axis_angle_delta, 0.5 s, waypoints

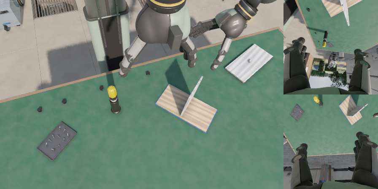R 559 -6 1294, 0 0 -100, 0 100 0, 126, tips 0 -75 145, 23 74 147, 0 74 147, -23 74 147. L 434 227 1125, -2 -56 -83, 100 5 -6, 126, tips 0 76 145, 23 -74 147, 0 -74 147, -23 -74 147. Base. Camera 802 -132 1634, -46 18 -87, 33 94 2

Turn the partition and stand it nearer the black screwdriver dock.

right position: 0.1 -0.1 -0.1; rotation: 0.95 0.10 -0.31 0.1
left position: 0.7 -4.2 -1.5; rotation: 0.70 0.47 0.54 20.3
base: 0.0 0.0 0.0
